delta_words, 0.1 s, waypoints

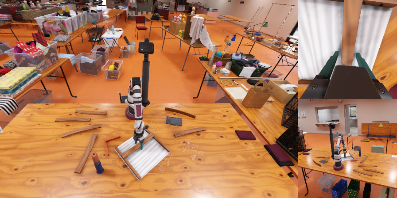R -33 957 619, 0 100 1, -67 -1 74, 58. Camera 979, 3 62 78, 100 -5 0

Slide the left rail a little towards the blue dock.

R left 1 up 1 near 1 tipaway 0 close 40
